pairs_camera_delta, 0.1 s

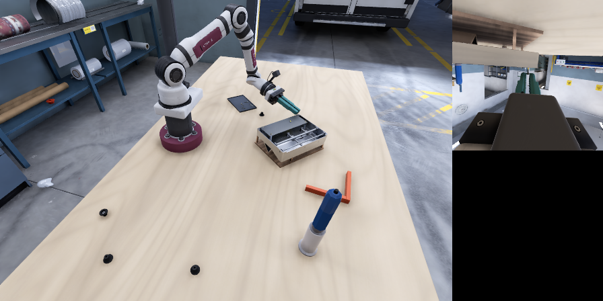R 288 -165 931, 68 65 -33, 71 -47 52, 6. Camera 591, 0 -75 -66

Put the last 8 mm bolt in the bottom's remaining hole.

position x=-1 y=+3 z=+1 grip=-1
